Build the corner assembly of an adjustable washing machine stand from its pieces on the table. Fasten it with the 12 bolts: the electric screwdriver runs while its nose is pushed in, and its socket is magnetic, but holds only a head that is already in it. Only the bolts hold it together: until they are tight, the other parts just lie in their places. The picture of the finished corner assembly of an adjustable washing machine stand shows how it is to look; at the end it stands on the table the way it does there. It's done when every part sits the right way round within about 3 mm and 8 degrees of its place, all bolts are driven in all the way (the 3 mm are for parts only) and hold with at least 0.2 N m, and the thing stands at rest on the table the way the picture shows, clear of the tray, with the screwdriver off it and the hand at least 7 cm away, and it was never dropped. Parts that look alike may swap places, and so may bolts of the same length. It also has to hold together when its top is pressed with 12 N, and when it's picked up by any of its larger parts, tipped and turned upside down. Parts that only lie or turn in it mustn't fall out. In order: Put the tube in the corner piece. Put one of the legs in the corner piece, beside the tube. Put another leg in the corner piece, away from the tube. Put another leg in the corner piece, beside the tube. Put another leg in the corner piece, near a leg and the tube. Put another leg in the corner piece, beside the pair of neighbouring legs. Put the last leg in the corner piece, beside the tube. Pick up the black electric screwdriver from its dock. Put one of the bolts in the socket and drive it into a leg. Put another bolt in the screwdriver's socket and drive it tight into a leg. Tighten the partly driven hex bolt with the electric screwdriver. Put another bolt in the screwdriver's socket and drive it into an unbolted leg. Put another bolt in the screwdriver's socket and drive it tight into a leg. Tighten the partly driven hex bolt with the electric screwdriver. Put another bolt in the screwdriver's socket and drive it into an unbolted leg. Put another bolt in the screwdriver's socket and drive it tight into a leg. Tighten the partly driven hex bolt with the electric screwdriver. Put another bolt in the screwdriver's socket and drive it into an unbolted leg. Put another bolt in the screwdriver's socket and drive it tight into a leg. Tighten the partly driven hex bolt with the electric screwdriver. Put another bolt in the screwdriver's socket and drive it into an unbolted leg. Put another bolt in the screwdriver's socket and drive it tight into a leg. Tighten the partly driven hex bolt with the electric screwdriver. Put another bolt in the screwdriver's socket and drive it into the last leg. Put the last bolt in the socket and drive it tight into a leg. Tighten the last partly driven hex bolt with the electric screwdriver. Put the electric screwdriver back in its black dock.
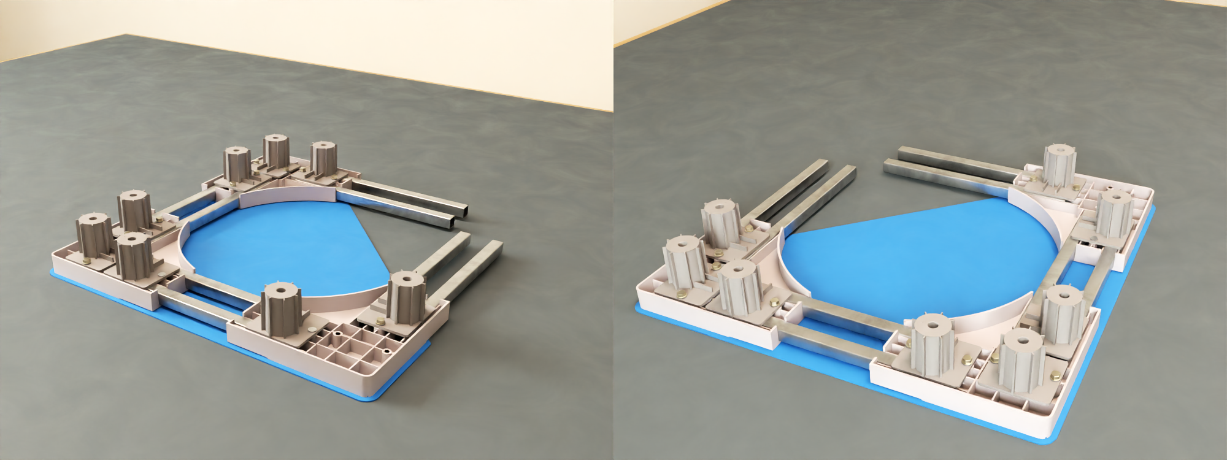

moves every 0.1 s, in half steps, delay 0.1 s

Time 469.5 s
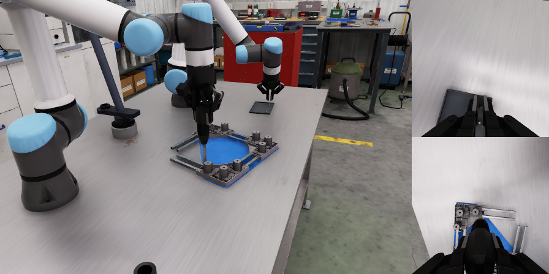C525 R495583458501600499418501557034 L573620608507592538599499485007

hold
hold
R500500500
hold
R499502498
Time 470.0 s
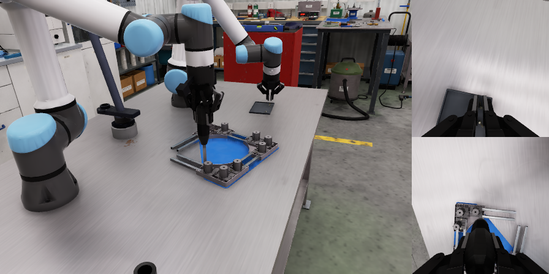C525 R495584458501600499418501557034 L573620608507592538599499485007

hold
R498502501
R498502501
R500502500
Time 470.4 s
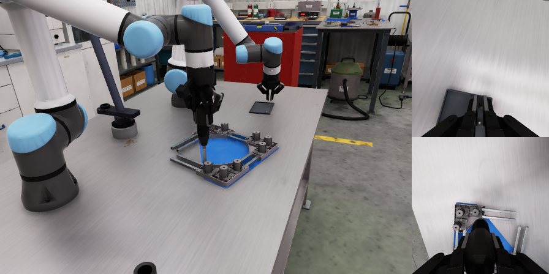C525 R495584457501600499418501557034 L573620608507592538599499485007

R500498500
R500498500
hold
hold
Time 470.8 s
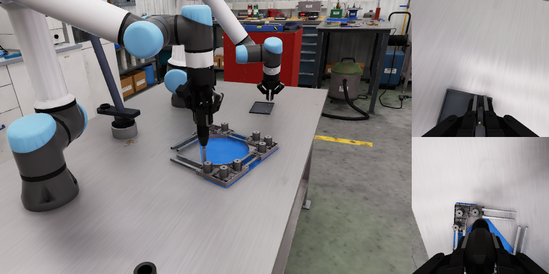C525 R495584457501600499418501557034 L573620608507592538599499485007

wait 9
R500496500
hold
R502496499
hold
hold
R500500500
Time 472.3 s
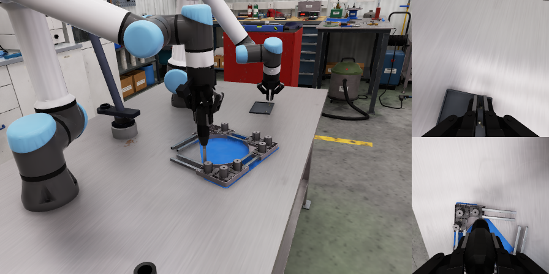C525 R495584457501600499418501557034 L573620608507592538599499485007

R500502500
R500502500
hold
hold
hold
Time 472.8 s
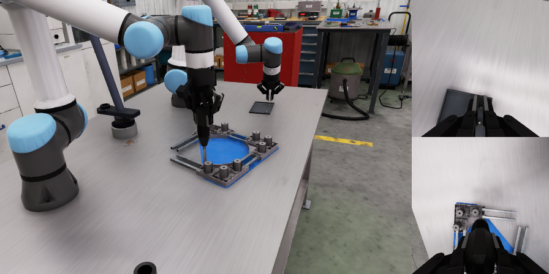C525 R495584457501600499418501557034 L573620608507592538599499485007

hold
hold
hold
hold
hold
hold
R500500500
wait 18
R498502501 L500508500500502500500
R498504501 L501516497500506500500
R498508501 L501518497500506500500
R500508500 L499514498
R500508500 L500512500
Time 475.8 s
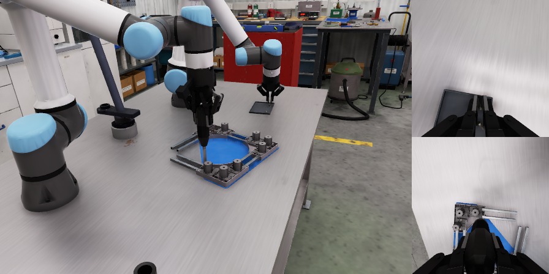C525 R495585457501600499418502557034 L573623607508592538598499482007

L500510500
R499506498
hold
hold
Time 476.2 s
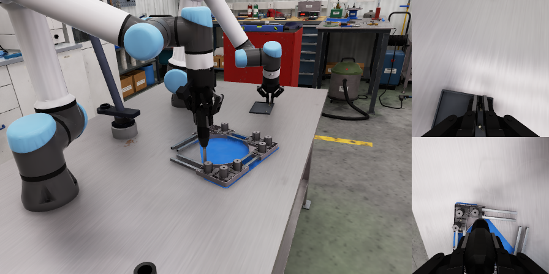C525 R495585457501600499418501557034 L573624607508592538598499482008

R500506500
L500506500500500500495
hold
hold
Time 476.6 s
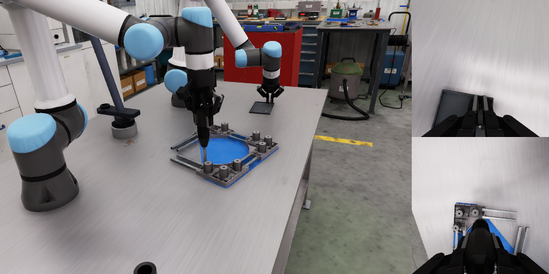C525 R495585457501600499418501557034 L573624607508592538598499482002

hold
hold
hold
L500500500
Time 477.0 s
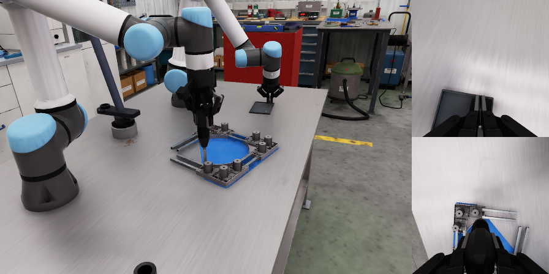C525 R495585457501600499418501557034 L573624607508592538598499482002

L500486500
L500480500
R500500500 L500486500
R499498498
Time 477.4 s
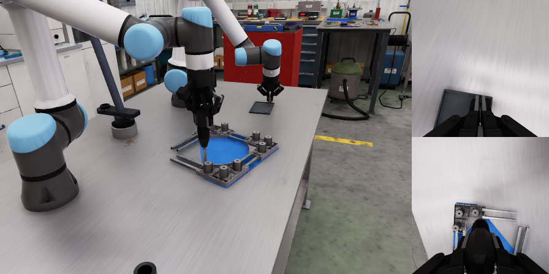C525 R495585457501600499418501557034 L573622607508592538598499482002

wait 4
R500502500
hold
hold
hold
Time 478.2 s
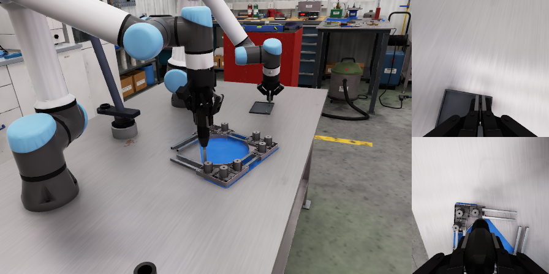C525 R495585457501600500418501557034 L573621607508592538598499482002

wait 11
R500498500 L500496500
R501480502 L499482498
R503460505500498500500 L498470494498504504500
R509442513500494500500 L496466479494510513500
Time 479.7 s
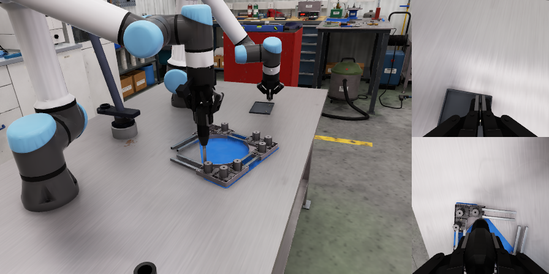C525 R495583457501600499418501557034 L573619607508592538598499482002

R516440528500490500500 L491470461489514524500
R530454552500484500500 L486480440483520535500
R543472572500478500500 L483492427477526542500
R551484584500472500500 L481496421472530545500
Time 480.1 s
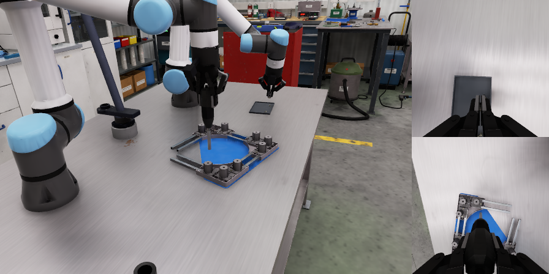C525 R500572466501600499412501548034 L571613597494595529593516468002

R554488589502470499500 L482496418469530544500
R554490589502470499500 L483498420468530543500
R556490588503472501500 L485498419464528540500
R555492586503472501500 L485494419463526539500
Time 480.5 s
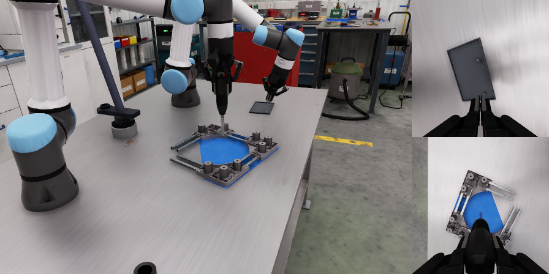C525 R511570485501600499404501528034 L567613579469594513575533442002

R558492587502470499500 L483492420462528537500
R554492589502470499500 L481494421459528537500
R552492593502470499500 L480496420457526536500
R553490594502470499500 L485498419456524534500
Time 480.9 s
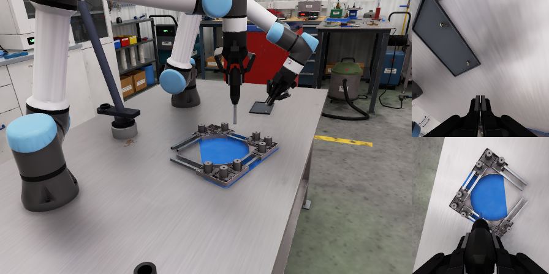C525 R525568508500600500400500503034 L563611559443582495548528417002

R553488590502472499500 L486496421454520533500
R553488590502472499500 L484496422453520531500
R551490584502472499500 L484496429456516527500
R547492570502478499500 L479498447467510519500
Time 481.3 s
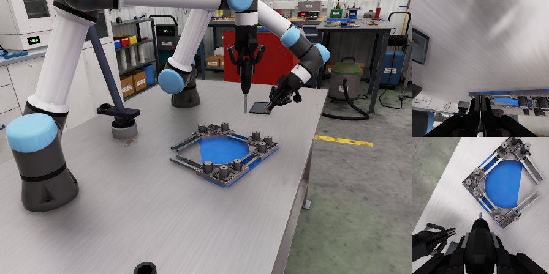C525 R536566527501600500402501481034 L559610543426565482530507405002

R543496553502484499500 L473500463480506513500
R539500534502490499500 L470500477490502507500
R532504519 L474502486495500503500
R517502508 L487500494
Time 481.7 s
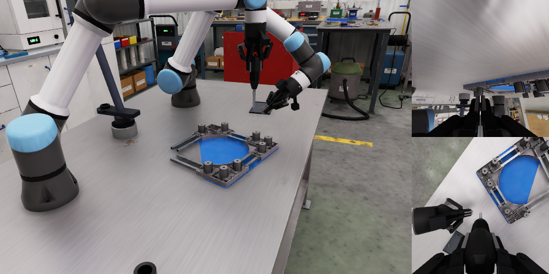C525 R544566535501600501404501473034 L554610537422558478527500404002

L494500499
hold
hold
hold
R502498499
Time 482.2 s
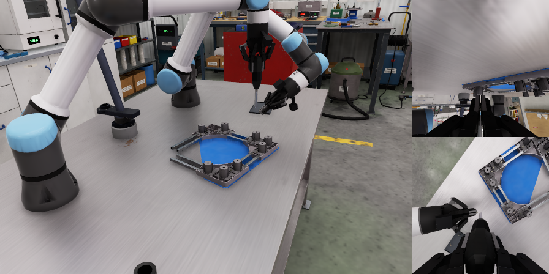C525 R545566536501600501404501473034 L553610537422558477527499404002

hold
hold
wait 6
R506500501
R516504502
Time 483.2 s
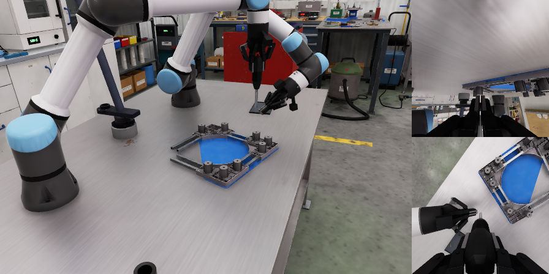C525 R545566536501600501404501473034 L553610537422558478527500404002

R518506502
R513508501
R506506501499484498500
R500502500499456498500 L501498502
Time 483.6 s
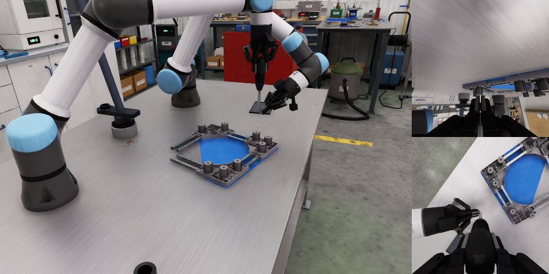C525 R548568536501600501404501472034 L553610537422558478527500404002

R500500500500436500500
R502500499500432500500
R502500499500428500500
R502500503500426500500
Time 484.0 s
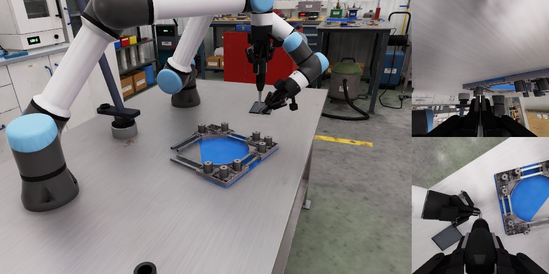C525 R549568536501600501423501436034 L553610537422558478527500404002

R499502503500428500500
R494502499500428500500
R497500495500428500500
R504500495499430503500
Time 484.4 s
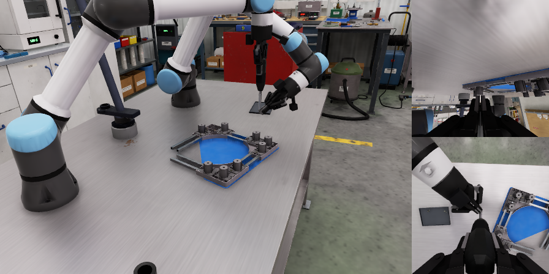C525 R548569536501600501469501405034 L553610537422558478527500404002

R504500499498440501500
R501498504500460500500
R496498505499496498500 L500500500
R494500499500542500500
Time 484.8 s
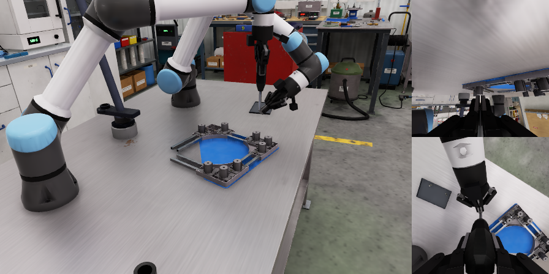C525 R549569536499600501512501401034 L553609537422558478527500404002

R497498495501572502500
R504498495501580502500
R506498498501582502500
R502498503498580501500
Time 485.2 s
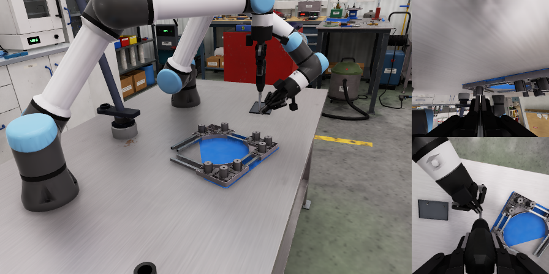C525 R549569536500600502468502405034 L553609537422558477527500404002

R498496504497578499500
R498496501499578498500
R501496497500576500500
R502498499500574500500
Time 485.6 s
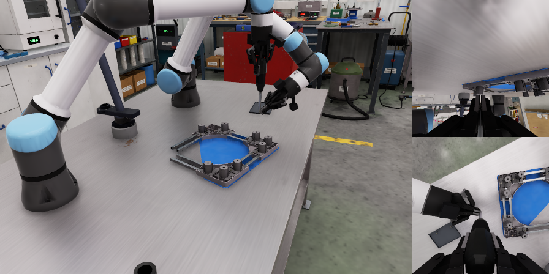C525 R549569536501600501420502441034 L553609537422558478527500404002

R500498500500556500500
R500498500500526500500
hold
R500496500497500499500
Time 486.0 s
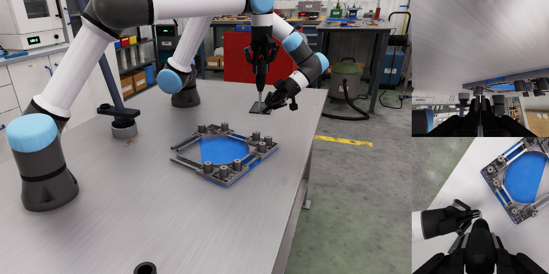C525 R549569536501600501403501476034 L553609537422558478527500404002

hold
hold
R499498498
R500500500
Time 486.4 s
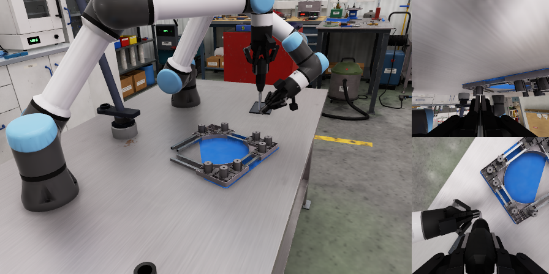C525 R549569536501600501403501477034 L553609537422558477527500404002

R500500500
hold
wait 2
L500500500500500500514
L500500500500500500509
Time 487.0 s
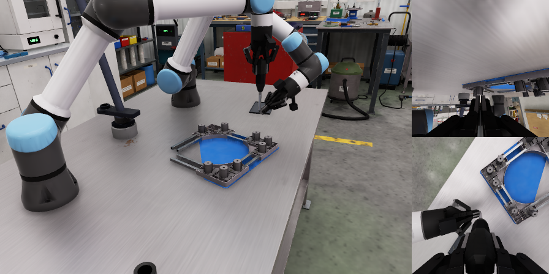C525 R549569536501600501403501476034 L553609537422558477527500404002

hold
hold
hold
hold
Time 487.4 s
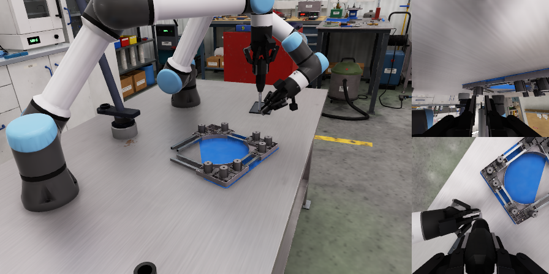C525 R549569536501600500403501476034 L553610537422558477527500404015

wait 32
R500496500
R501484497 L511492505
R501470490500502500500 L527482511499502498503
R506466462500508500500 L535482524493506490500
R511474430501514502500 L539488541488512479493
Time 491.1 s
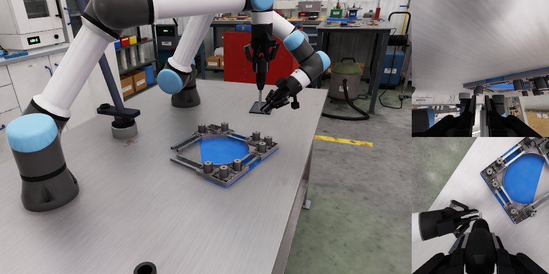C525 R549565534502600500403502478034 L556607539422559478526498404018

R516480408501518502500 L533500557484522469500
R519482399500518500500 L525510570481528460494
R521482397500518500500 L521516575480532456500
R521486397498520501500 L519516576483536453500
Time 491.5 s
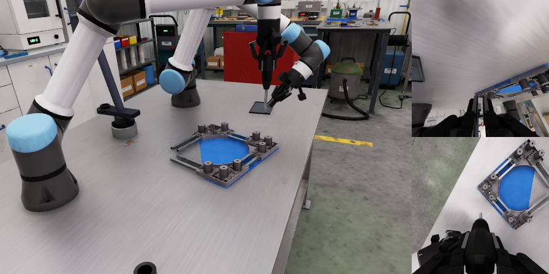C525 R552562517501600501401501489034 L562607550433572480511483402009

R517490400498520501500 L519516576486538454500
R509492405499520498500 L521514575489540455500
R499494409499520498500 L522514577492542455500
R488496417498520501500 L523514574496542457503
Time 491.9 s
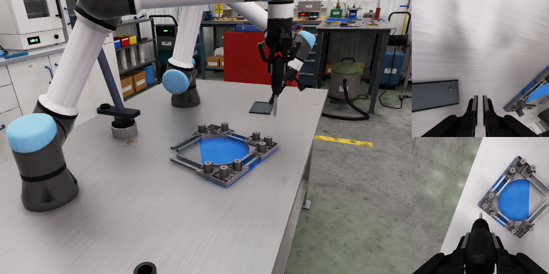C525 R556560492501600501400501506034 L568611569459590487471474408008

R474500421498520501500 L522516577498544458503
R465502425500520500500 L521514575500546457490
R456506433500520500500 L519512572502544460500
R446510440498520501500 L519510569507540464500
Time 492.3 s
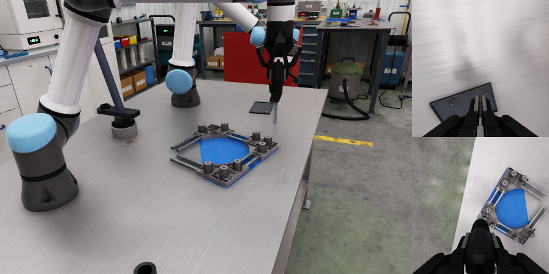C525 R551560477501600501402501520034 L572614583482598494441484421000

R433512446497520499500 L514514550507528474500
R425516452498520501500 L508520526504516485500
R416520457500520500500 L503516508
R408524460500520500500
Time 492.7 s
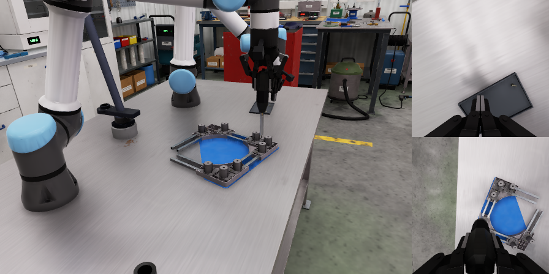C525 R537564465501600500406501535034 L575617594500600499423499436000

R402522462498520501500 L500500500
R404522463498520501500
R410522466498518501500
R422524470499516503500
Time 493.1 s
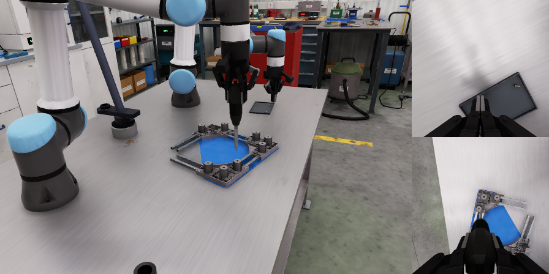C525 R516569456502600500413502549034 L575618594501600499423500436000

R445530479499512503500
R468534488
R486534493498502501500
R495532496
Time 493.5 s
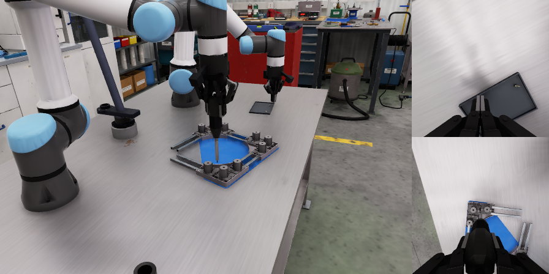C525 R503577451501600500417501556034 L575618594501600499423500436000

R497522499
hold
hold
hold
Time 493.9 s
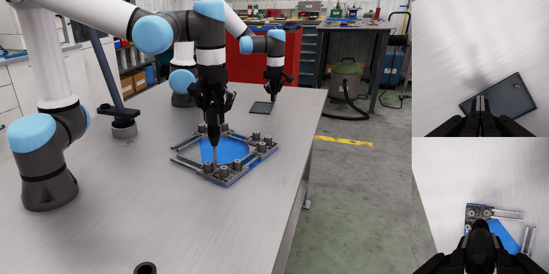C525 R503581451501600499417501556034 L575618594501600499423500436000

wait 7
R500500500
R499504503
R499506503
R500504500
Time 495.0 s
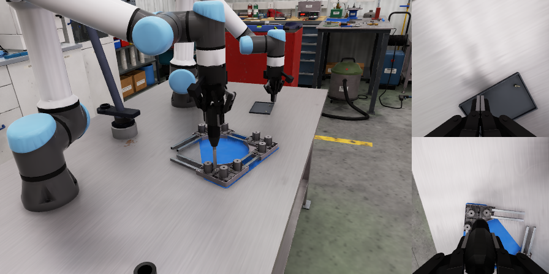C525 R503582451501600499417501556034 L575618594501600499423500436000

R500502500
R500502500
hold
R500500500
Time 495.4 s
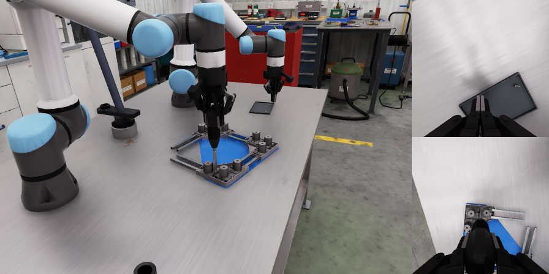C525 R503583451501600499417501556034 L575618594501600499423500436000

R500500500
R499500498
R499500498
R500500500
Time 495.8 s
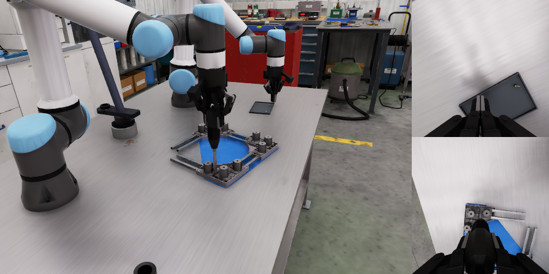C525 R502584451501600499417501556034 L575618594501600499423500436000

R500502500
R500502500
R500502500
R500502500
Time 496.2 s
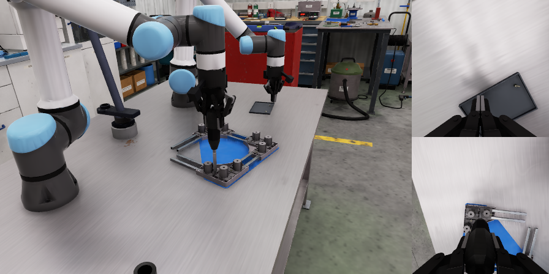C525 R502584451501600499417501556034 L575618594501600499423500436000

R500498500
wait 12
R500502500
R499504498
R499508498
hold
